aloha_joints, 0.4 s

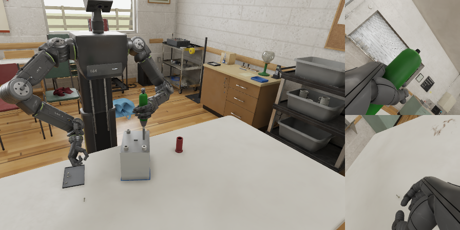R joints 64 46 -133 111 -17 -76 -127, 441 -225 118, 80 45 -39, 25 -85 -46, 3, tips 15 28 90, 15 51 92, 5 36 61, -9 34 55, -18 33 49. L joints 24 28 -47 104 100 10 17, 541 -15 385, 24 -97 11, -94 -26 -24, 0, tips 14 -45 102, 17 -65 105, 4 -38 104, -10 -50 102, -23 -50 91. Torso joints 857. Base. Camera 1340 -369 791, -74 51 -44, 54 84 5
[0.423, 0.494, -0.824, 1.817, 1.754, 0.178, 0.301, 0.00, 0.014, -0.045, 0.102, 0.017, -0.065, 0.105, 0.004, -0.038, 0.104, -0.010, -0.050, 0.102, -0.023, -0.050, 0.091, 1.116, 0.803, -2.326, 1.937, -0.289, -1.330, -2.219, 0.04, 0.015, 0.028, 0.090, 0.015, 0.051, 0.092, 0.005, 0.036, 0.061, -0.009, 0.034, 0.055, -0.018, 0.033, 0.049, 0.857, 0.000, 0.000, 0.000]

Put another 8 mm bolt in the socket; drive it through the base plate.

[0.404, 0.480, -0.802, 1.803, 1.676, 0.157, 0.358, 0.00, 0.013, -0.071, 0.087, 0.017, -0.057, 0.105, 0.005, -0.026, 0.098, -0.010, -0.050, 0.102, -0.023, -0.049, 0.091, 1.147, 0.963, -2.197, 2.042, -0.033, -1.103, -2.435, 0.05, 0.015, 0.027, 0.090, 0.015, 0.051, 0.092, 0.005, 0.037, 0.063, -0.009, 0.034, 0.055, -0.018, 0.033, 0.049, 0.857, 0.000, 0.000, 0.000]
